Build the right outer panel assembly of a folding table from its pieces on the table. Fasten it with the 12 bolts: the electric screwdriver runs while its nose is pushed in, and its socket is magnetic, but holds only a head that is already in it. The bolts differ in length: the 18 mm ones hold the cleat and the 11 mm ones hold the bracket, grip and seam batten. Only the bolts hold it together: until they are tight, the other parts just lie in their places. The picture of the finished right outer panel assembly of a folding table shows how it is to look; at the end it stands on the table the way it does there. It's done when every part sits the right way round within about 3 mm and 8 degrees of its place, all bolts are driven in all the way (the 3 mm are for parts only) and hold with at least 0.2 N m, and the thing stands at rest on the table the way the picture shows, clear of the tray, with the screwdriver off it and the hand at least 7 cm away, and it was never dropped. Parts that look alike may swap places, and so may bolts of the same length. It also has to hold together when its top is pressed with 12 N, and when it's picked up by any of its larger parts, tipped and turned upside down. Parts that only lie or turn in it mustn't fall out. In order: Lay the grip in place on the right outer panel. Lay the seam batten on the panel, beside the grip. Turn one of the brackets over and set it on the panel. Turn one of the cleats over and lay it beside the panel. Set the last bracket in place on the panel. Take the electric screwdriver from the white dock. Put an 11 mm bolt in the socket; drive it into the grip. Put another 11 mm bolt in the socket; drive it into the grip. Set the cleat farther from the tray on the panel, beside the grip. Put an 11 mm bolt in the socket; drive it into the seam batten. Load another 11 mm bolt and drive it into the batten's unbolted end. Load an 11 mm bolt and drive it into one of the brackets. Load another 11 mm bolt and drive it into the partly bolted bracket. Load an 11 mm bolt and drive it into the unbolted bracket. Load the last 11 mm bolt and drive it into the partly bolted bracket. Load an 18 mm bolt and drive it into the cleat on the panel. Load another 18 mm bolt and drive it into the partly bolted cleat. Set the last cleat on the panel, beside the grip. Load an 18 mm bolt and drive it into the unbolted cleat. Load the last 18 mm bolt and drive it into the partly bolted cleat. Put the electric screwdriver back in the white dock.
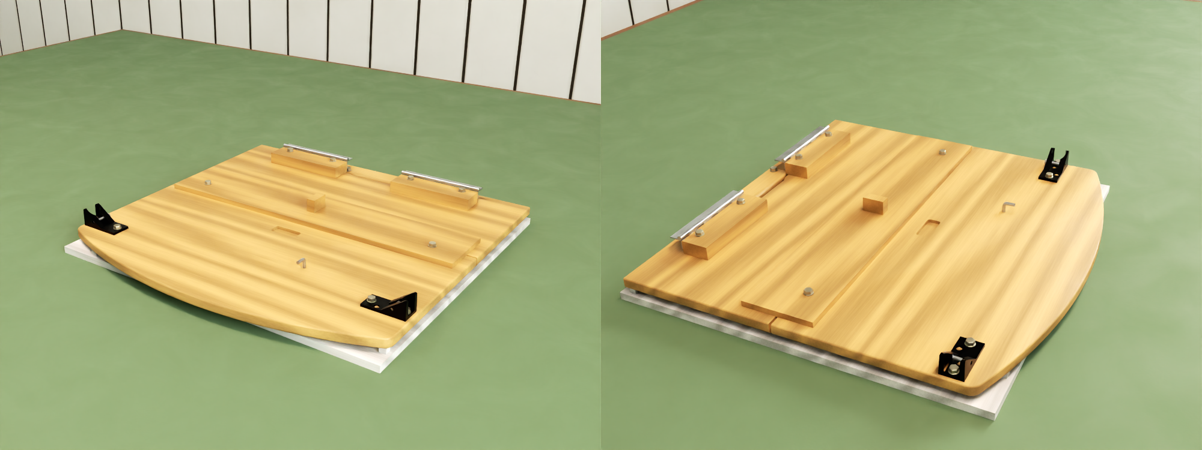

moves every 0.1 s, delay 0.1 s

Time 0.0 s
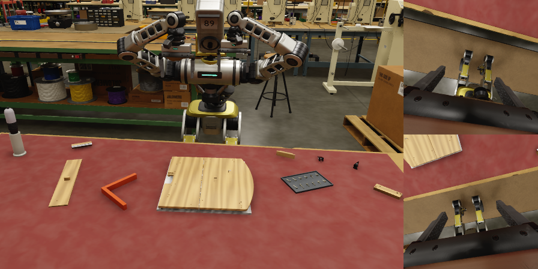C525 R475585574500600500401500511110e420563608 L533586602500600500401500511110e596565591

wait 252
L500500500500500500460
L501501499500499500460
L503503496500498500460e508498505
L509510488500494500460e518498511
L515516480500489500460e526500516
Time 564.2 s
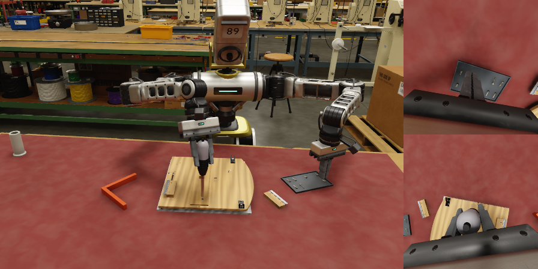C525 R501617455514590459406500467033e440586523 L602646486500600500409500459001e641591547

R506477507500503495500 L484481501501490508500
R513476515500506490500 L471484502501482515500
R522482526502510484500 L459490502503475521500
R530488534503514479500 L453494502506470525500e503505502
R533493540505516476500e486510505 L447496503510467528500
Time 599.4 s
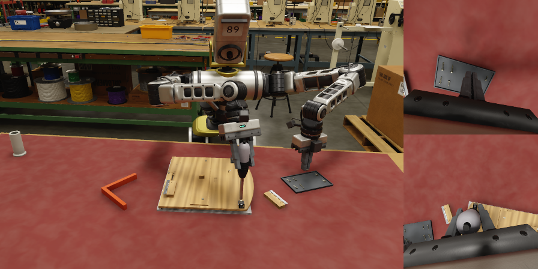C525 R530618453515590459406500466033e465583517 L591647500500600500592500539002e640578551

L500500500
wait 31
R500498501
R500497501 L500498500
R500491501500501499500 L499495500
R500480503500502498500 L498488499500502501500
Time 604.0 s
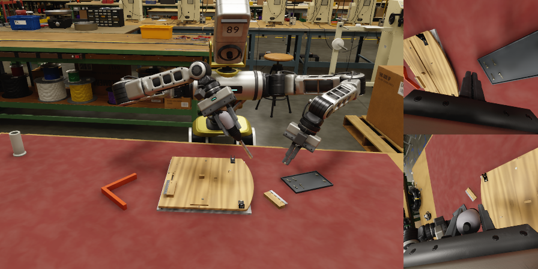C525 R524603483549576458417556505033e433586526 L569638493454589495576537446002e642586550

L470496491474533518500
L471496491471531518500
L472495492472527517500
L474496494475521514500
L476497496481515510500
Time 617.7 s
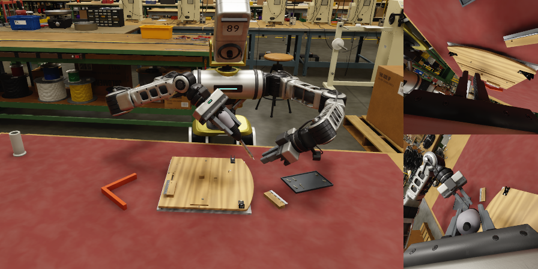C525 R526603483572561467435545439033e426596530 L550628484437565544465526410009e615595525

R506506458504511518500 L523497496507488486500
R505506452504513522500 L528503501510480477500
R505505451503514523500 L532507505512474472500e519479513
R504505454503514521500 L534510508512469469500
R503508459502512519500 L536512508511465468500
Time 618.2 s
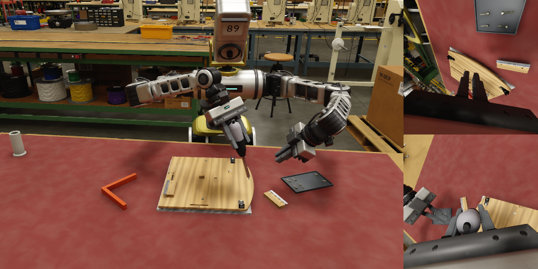C525 R529606461540583461413522457033e449584519 L562628484448577538501545411009e621588529

R502512466501510516500 L537513507509462468500
R501515479500507510500 L536512507507461470500
R499516491500503505500 L535510508504461472500
R498511498500501502500 L536510508501459473500e514483519
R499505500 L538511507498457473500
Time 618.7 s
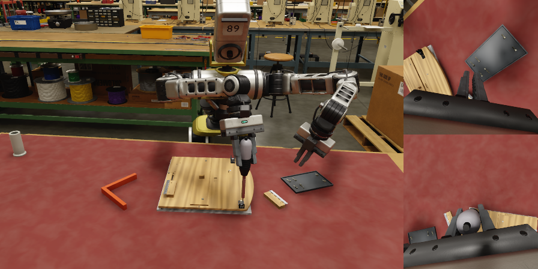C525 R530613446513590459404501471033e472580517 L582635488475594524578534448009e630579538

L538510507495457476500
L535509507493459479500
L531512506493464482500
L524516505493471486500e509504508
L515521503495482492500
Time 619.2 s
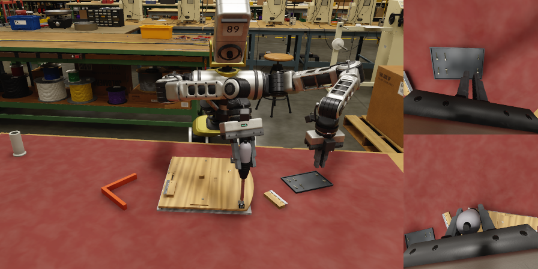C525 R530615446512590459404500472033e472581517 L601641492505600508598494518009e637574548

L507522502498491496500
L502515501
L500506500
L500501500499500500500
hold
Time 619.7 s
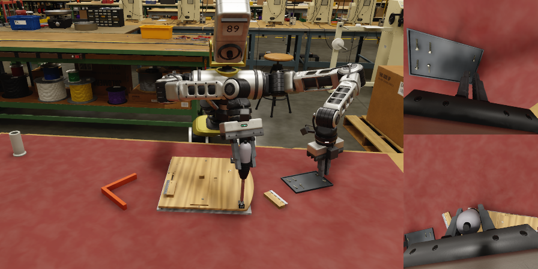C525 R530615446512590459404500472033e472581517 L605649493512599505592487536009e638577548

hold
hold
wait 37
R500500500
R500502500
R501505500
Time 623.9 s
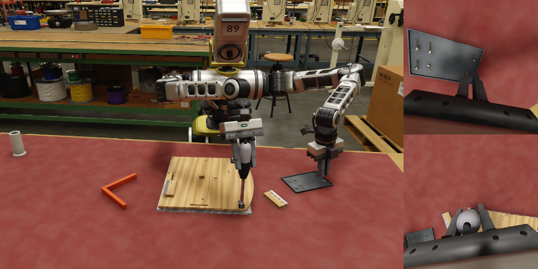C525 R530615446512590459404500472033e472581517 L605649493512599504592487536009e639577548

R500506500
R500506500
R499504500
R500503500
hold
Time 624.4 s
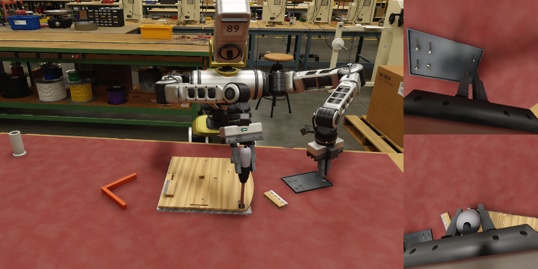C525 R530618446512590459404500472033e471582516 L605649493512599504592487536009e639577548

R500501501
R500502501
R501503500
R501504500
hold
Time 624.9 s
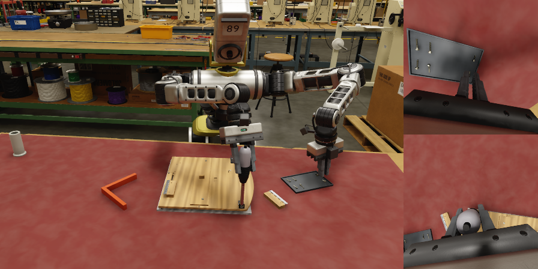C525 R530618446512590458404500472033e471583516 L605649493512599504592487536009e639577548

hold
R500503500
hold
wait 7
R501503501
R501502501
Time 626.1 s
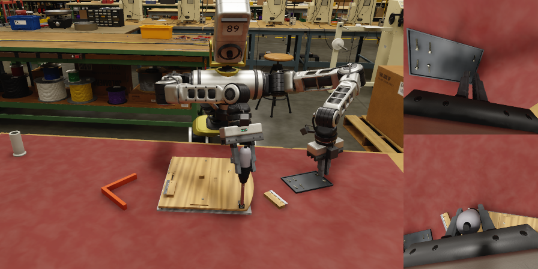C525 R530618446512590458404500472033e471583516 L605649493512599504592487536009e639577548

R501502501
hold
R499498501
hold
R498499500
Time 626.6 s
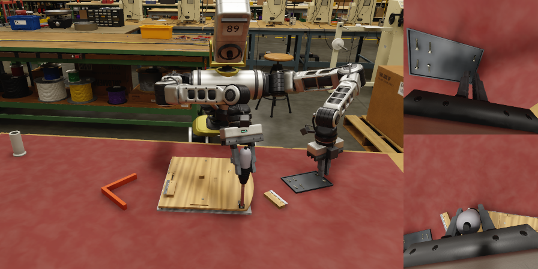C525 R530619446512590458404500472033e471583516 L605649493512599504592487536009e639577548

R499499499
R500499498
hold
R501498499
hold
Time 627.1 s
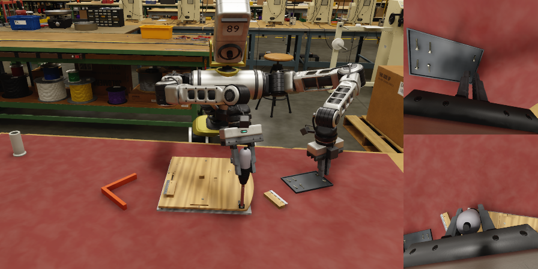C525 R530619446512590459404500472033e471583516 L605649493512599504592487536009e639577548

R501499501
R501499502
hold
R500499501
hold
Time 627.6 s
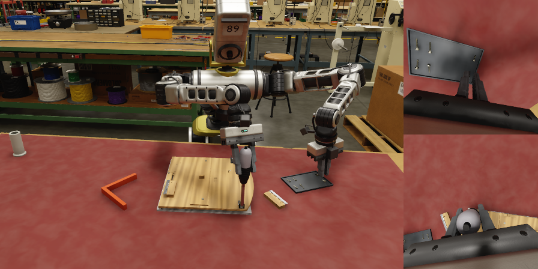C525 R531619446512590459404500472033e471583516 L605649493512599504592487536009e639577548

R499500500
R499501500
R500501500
R500500500
hold
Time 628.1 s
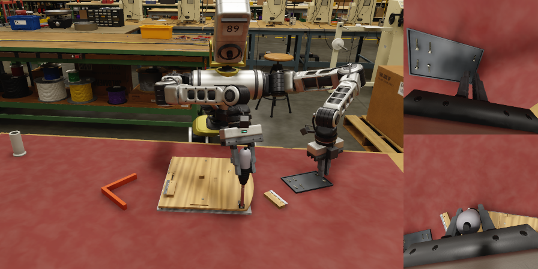C525 R530619446512590459404500472033e471583516 L605649493512599504592487536009e639577548

hold
R500499500
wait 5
R500500500
R500503500
R500506500
R500507500
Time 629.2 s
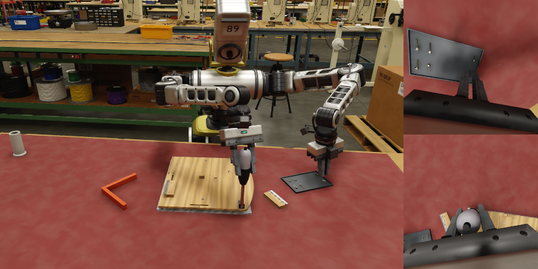C525 R530620446512590459404500472033e471583516 L605649493512599504592487536009e639577548

R500507500 L500501500
R500507499
R500507499
R500507499
hold
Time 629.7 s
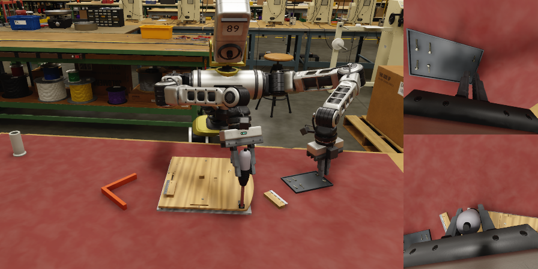C525 R530621446512590459404500472033e471584516 L605649493512599504592487536009e639577548

hold
hold
hold
hold
hold
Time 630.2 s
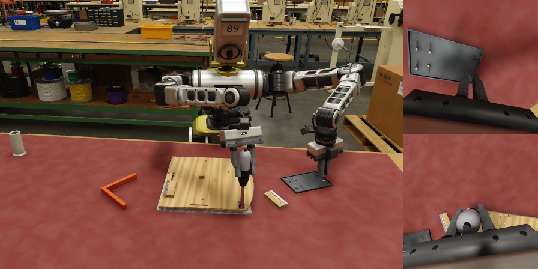C525 R530621446512590459404500472033e470584516 L605649493512599504592487536009e639577548

R500507499
hold
R500507499
R500508499
hold
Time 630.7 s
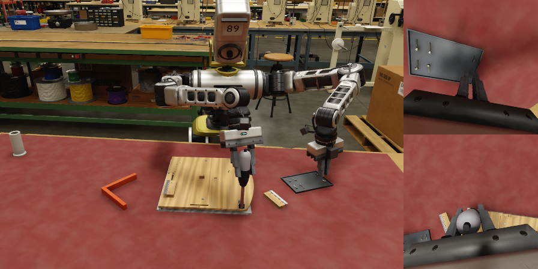C525 R530621446512590459404500471033e470584516 L605649493512599504592487536009e639577548

hold
hold
R500508499
hold
hold
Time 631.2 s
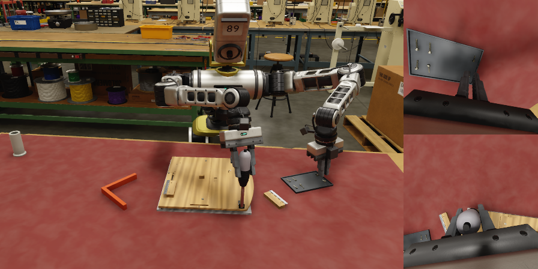C525 R530621446512590459404500472033e470584516 L605649493512599504592487536009e639577548

hold
R500508499
hold
hold
R500508499
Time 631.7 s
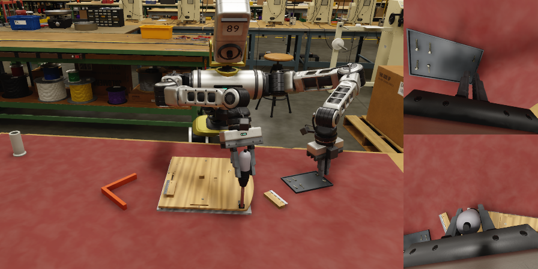C525 R530621446512590459404500472033e470584516 L605649493512599504592487536009e639577548

hold
hold
hold
R500508499
hold
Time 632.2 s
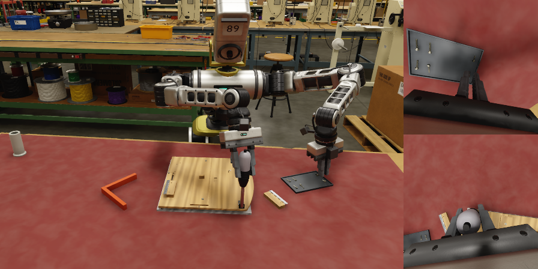C525 R530621446512590459404500472033e470584516 L605649493512599504592487536009e639577548

hold
L500503500
L500507500501501500500
R500508499 L500511500501502500500
L500511499
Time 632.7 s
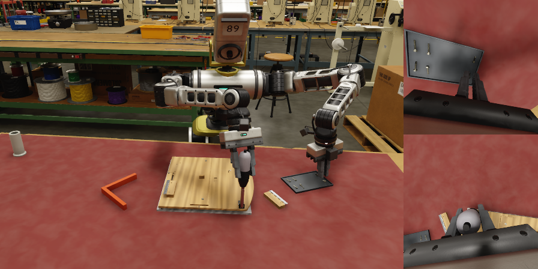C525 R530622446512590459404500472033e470584516 L605651494512599505593487535009e639578548

L500509500
L500505500
L500503499
L499501499
L499501499499500502500
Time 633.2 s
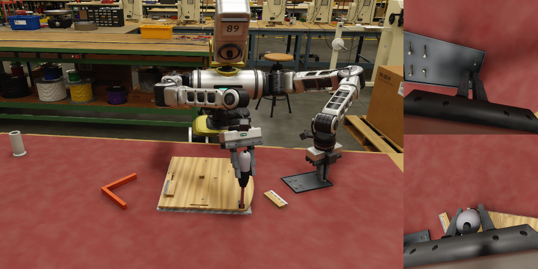C525 R530622446513590459404500471033e470584516 L605654494512599505593487534009e638579547

L499501499497500508500
L500502499496500512500
L500502499497500508500
R500508499
hold
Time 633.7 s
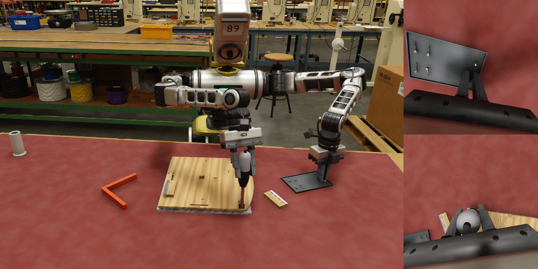C525 R530622446512590459404500471033e470584516 L605654493500600500594500535009e643582552

L500501500500500500497
hold
L500501499500500500497
hold
hold
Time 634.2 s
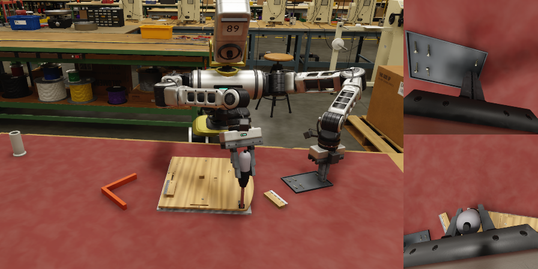C525 R530622446512590459404500472033e470584516 L605654493500600500594500535001e643582552

hold
hold
L500501500500500500509
hold
hold
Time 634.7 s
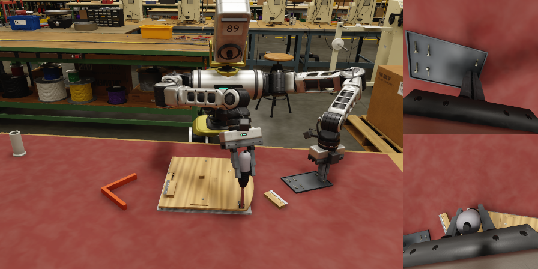C525 R530622446512590459404500472033e470584516 L604654493500600499594500535002e643582552

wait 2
R500506500500499500500 L501500499501500500490
R500501500500496500500 L501499500
R500498500500494500500 L500496500
R500499500 L499492500
R500499500 L499489499
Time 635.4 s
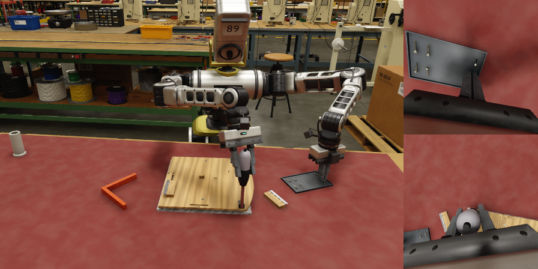C525 R530621447515590459406500467033e469584516 L605654493500600500594500535002e643581552

R500496500 L500487500
R500494500 L500488501
R500491500 L500491501
R500493500 L500494500
hold
